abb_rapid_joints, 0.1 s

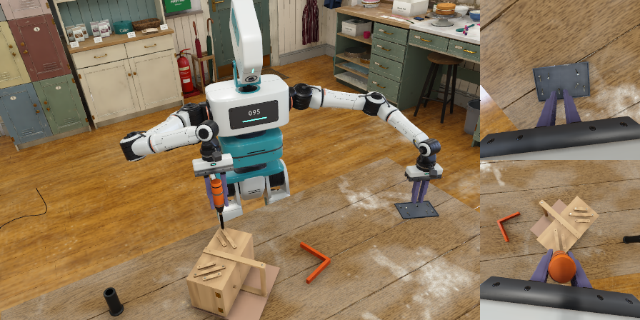R joints 95 51 -74 113 -93 100 -117, 469 -227 1042, 25 -1 -97, -5 -100 0, 37. L joints 64 72 -79 60 -90 75 -23, 431 612 797, 0 0 -100, -19 -98 0, 17. Torso joints 358. Base. Camera 1455 -338 1854, -82 16 -55, 25 97 -8
T_ROB_R: MoveAbsJ [94.5,51.5,-74.4,113.0,-93.3,100.1,-116.6], vmax, fine, tool0;
T_ROB_R: g_MoveTo 36.8;
T_ROB_L: MoveAbsJ [64.4,72.2,-79.2,60.5,-90.2,74.6,-23.3], vmax, fine, tool0;
T_ROB_L: g_MoveTo 17.3;
Set_torso [357.7];
Set_base [0.0,0.0,0.0];

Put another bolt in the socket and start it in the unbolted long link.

T_ROB_R: MoveAbsJ [94.5,51.5,-74.3,112.9,-93.3,100.1,-116.8], vmax, fine, tool0;
T_ROB_R: g_MoveTo 0.4;
T_ROB_L: g_MoveTo 17.5;
Set_base [-0.1,0.0,0.0];
